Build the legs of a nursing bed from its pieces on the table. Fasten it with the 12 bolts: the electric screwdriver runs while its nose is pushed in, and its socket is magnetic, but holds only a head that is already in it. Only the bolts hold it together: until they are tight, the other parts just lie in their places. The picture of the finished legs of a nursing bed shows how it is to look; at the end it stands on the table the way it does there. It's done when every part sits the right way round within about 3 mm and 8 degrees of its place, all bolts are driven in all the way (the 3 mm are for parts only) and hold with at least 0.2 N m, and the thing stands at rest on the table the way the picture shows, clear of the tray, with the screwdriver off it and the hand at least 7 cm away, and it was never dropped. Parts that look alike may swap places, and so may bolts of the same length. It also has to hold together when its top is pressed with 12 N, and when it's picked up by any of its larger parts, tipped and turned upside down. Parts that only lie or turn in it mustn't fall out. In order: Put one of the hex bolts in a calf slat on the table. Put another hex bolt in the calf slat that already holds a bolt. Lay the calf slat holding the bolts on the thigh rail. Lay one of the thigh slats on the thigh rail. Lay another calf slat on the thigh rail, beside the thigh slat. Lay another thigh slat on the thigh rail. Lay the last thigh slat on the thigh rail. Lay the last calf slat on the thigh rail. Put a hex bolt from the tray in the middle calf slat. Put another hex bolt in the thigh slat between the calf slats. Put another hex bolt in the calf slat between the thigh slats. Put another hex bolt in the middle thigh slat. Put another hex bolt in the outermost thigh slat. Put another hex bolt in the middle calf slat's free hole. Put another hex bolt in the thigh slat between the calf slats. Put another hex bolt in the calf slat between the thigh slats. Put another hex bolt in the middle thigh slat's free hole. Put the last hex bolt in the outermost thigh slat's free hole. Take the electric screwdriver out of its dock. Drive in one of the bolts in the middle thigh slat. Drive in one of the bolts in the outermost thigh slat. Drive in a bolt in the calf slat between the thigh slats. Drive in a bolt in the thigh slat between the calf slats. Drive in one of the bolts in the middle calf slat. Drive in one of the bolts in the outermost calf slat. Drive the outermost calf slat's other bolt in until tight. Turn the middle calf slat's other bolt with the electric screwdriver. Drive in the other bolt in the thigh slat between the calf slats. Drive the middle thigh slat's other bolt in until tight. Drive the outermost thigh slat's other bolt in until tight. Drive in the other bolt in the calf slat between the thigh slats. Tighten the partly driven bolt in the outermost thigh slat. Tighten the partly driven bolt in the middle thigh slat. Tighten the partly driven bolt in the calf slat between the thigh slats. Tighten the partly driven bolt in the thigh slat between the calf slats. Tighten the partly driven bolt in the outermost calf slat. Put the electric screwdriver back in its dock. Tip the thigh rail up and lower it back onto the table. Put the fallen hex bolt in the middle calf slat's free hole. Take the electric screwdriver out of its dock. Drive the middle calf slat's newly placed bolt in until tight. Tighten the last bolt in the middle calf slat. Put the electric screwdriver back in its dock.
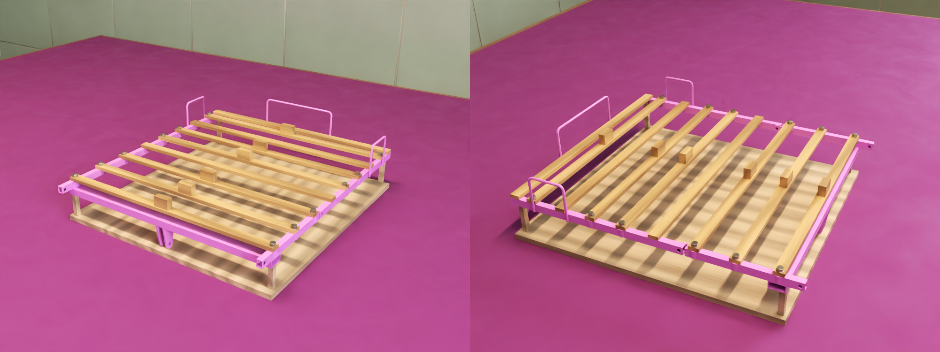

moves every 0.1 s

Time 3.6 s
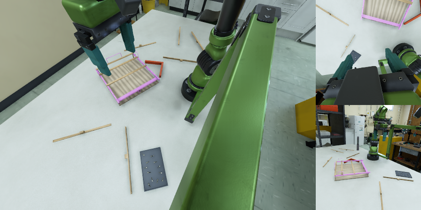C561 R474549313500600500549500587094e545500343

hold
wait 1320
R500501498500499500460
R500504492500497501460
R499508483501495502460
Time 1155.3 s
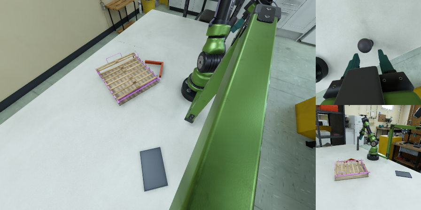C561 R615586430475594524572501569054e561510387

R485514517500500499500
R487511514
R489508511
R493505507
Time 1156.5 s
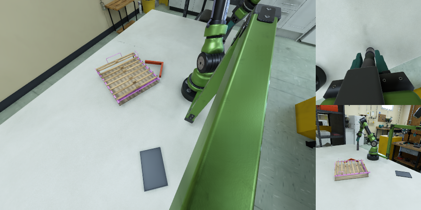C561 R609592437477594524572500569038e556512390

R500500500500500500465
hold
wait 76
R500499500
R500493499
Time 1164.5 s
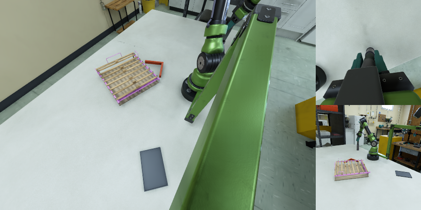C561 R609592437477594524572500569035e556512390

R500485499
R500475500e498494491
R500467500
R500462500
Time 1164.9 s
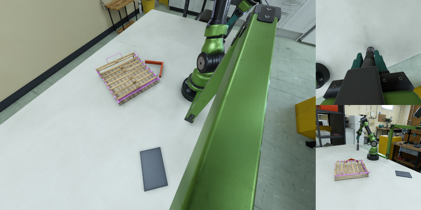C561 R608583437477594524572500569035e556510387

R500460500
R499461501e501495490
R495464503
R483471506500497500500
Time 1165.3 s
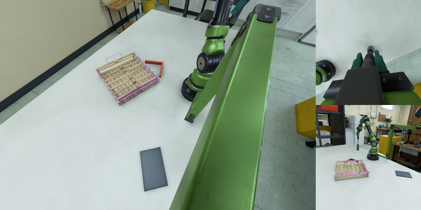C561 R608566438477594524573500569035e556507381

R471479508500495500500
R460487510500493501500
R453492509500492501500e487493481
R448496508500490500500
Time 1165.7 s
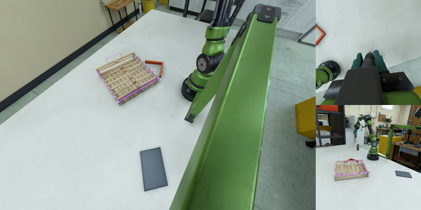C561 R592560441475594521566500575035e552504374

R446498505500490500500
R446498502500490500500
R446499498500490500500e503493472
R445500495500490501500
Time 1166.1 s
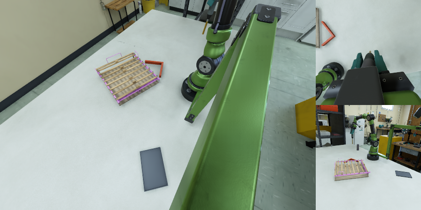C561 R569560442473595518554500584035e550501362

R445501492500490501500
R448501489500490500500
R450501487500490500500
R450502483500490501500
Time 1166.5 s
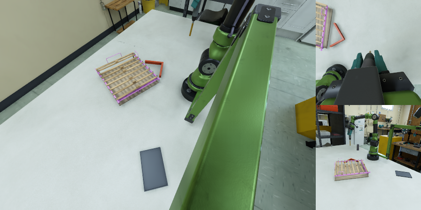C561 R547561438471595514541500591035e563500352

R450504478500490501500
R451503475500490500500
R452502472500489500500
R453502470499489500500
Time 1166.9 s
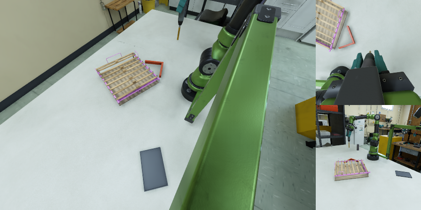C561 R526562428469595509527499596035e571500349

R455503468499489500500
R461504467500489500500
R465504465500489501500
R467505461499489501500
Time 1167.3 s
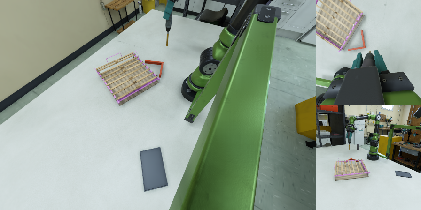C561 R509564413468595504511499599035e573501349

R468506456499489500500
R471509454500488500500
R475510452500488500500
R480511450500488500500
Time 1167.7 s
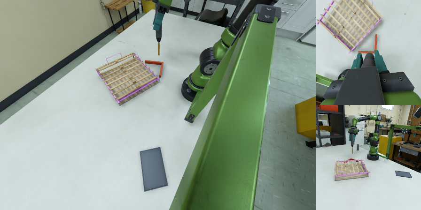C561 R497568394468595498494500600035e576502348

R483511451499488500500
R488512458499490500500
R492513468500492500500
R496510481500495500500
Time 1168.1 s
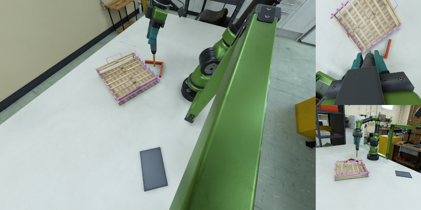C561 R491574376468595494479500598035e578502348

R499506492
R500503498499499500500
hold
hold
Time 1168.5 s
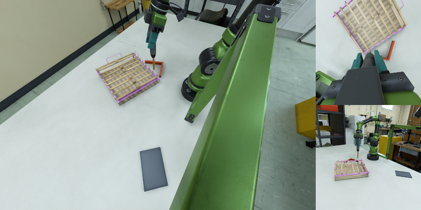C561 R491576374468595492477500597035e578502349

hold
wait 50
R500499499
R499499498
R498500496
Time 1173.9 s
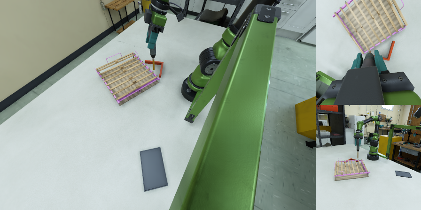C561 R490576374468595492477500597035e578502349

R496501495
R495502494
R497502496
R499502498
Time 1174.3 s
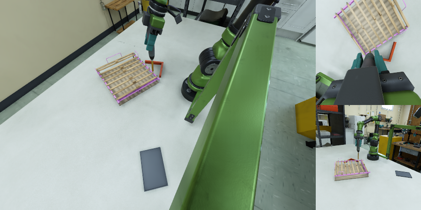C561 R489577372469595492477500597035e577502349

R500502500
hold
R500501501
R500501500
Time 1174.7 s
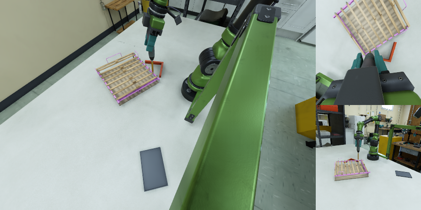C561 R489578372468595492477500597035e576502349

R500501500
hold
hold
hold
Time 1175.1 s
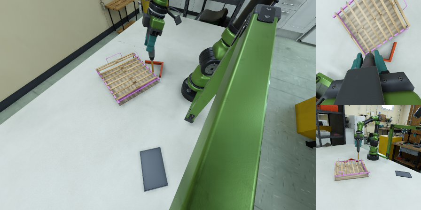C561 R489578372469595492477500597035e576502349

R501501500
hold
hold
hold
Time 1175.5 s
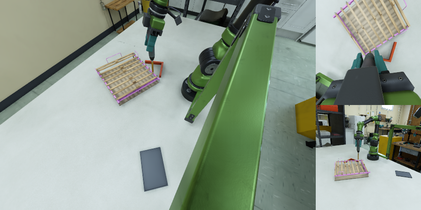C561 R489578372468595492477500597035e577502349

hold
hold
hold
hold
hold
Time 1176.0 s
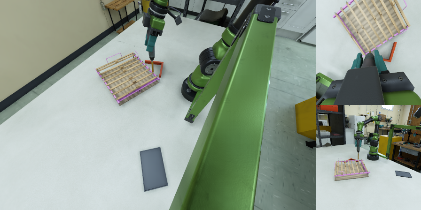C561 R489578372468594492477500597035e577502349

hold
hold
hold
hold
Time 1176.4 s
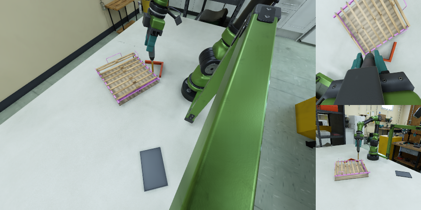C561 R489578372468594492477500597035e577502349

hold
hold
hold
hold
hold
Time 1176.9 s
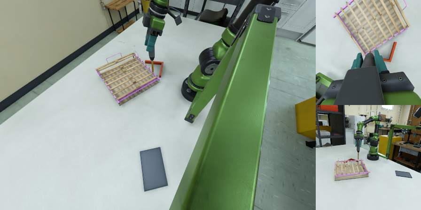C561 R489578372468594492477500597035e577502349

hold
hold
hold
hold
hold
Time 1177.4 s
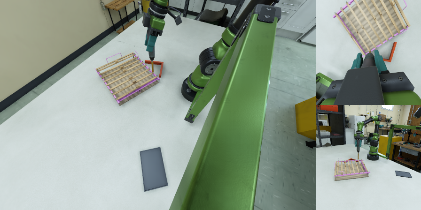C561 R489578372468594492477500597035e577502349

hold
hold
hold
hold
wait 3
